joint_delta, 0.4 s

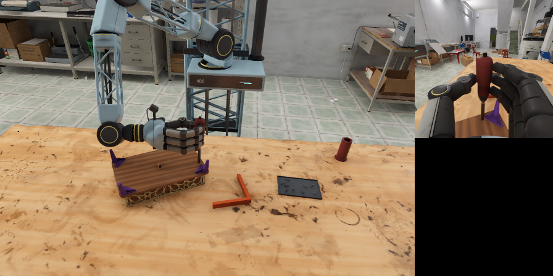R joints 47 58 25 104 43 89 -59, 581 -29 200, -17 98 -2, 98 17 -3, 29, tips 0 -27 175, 30 25 177, 0 26 177, -30 23 178. Torso joints 481. Camera 1359 60 702, -83 -6 -56, -8 100 2

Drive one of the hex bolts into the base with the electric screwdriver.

R499503499499499498499485t500520492i500489496m500488496r500489496
